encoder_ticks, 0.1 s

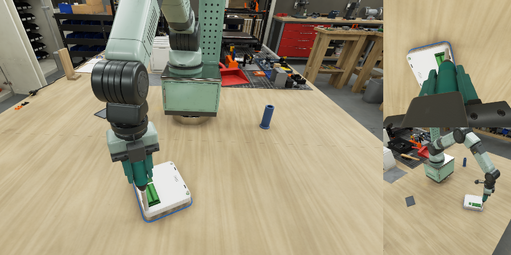R joints 7 50 0 80 0 50 -32, 570 -102 180, 0 1 -100, 42 -91 -1, 34. Camera 887 24 534, -82 -2 -57, -4 100 2
2132,2619,2051,2962,2046,2613,1685,34

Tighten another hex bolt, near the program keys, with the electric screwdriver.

2131,2623,2050,2966,2046,2604,1686,0
